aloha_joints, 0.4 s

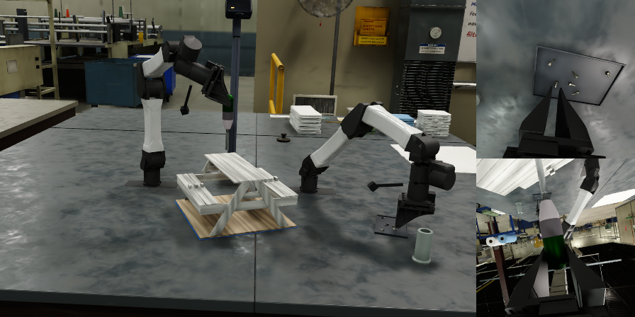R joints 35 -1 69 60 42 -31, 286 -3 359, 0 91 -41, -100 0 0, 35. L joints -37 45 64 72 90 37, 411 533 28, 0 0 -100, -96 28 0, 14. Camera 1751 82 589, -96 -3 -27, -4 100 3
[-0.648, 0.778, 1.116, 1.251, 1.574, 0.643, 0.18, 0.614, -0.021, 1.210, 1.052, 0.728, -0.532, 0.47]

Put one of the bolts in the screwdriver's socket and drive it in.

[-0.648, 0.783, 1.138, 1.221, 1.574, 0.630, 0.18, 0.614, -0.021, 1.210, 1.052, 0.728, -0.532, 0.34]
